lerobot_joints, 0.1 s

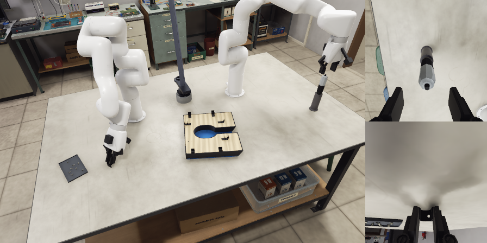R joints -20 2 -9 156 -132 16 -29, 374 -502 31, 36 -45 -82, 78 63 0, 19. L joints 0 0 -46 110 0 69 -45, 396 670 265, 0 0 -100, 1 -100 0, 62. Camera 1276 -384 923, -74 21 -64, 32 95 -6
{"right_j1.pos": -20.1, "right_j2.pos": 2.0, "right_j3.pos": -8.9, "right_j4.pos": 155.9, "right_j5.pos": -131.7, "right_j6.pos": 16.2, "right_j7.pos": -28.5, "right_grip.pos": 21, "left_j1.pos": 0.5, "left_j2.pos": 0.4, "left_j3.pos": -45.8, "left_j4.pos": 110.5, "left_j5.pos": 0.2, "left_j6.pos": 69.1, "left_j7.pos": -45.0, "left_grip.pos": 70}

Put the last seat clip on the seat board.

{"right_j1.pos": -20.1, "right_j2.pos": 1.8, "right_j3.pos": -9.0, "right_j4.pos": 156.0, "right_j5.pos": -131.4, "right_j6.pos": 16.1, "right_j7.pos": -29.0, "right_grip.pos": 10, "left_j1.pos": 0.5, "left_j2.pos": 0.5, "left_j3.pos": -45.8, "left_j4.pos": 110.5, "left_j5.pos": 0.2, "left_j6.pos": 69.2, "left_j7.pos": -45.0, "left_grip.pos": 70}
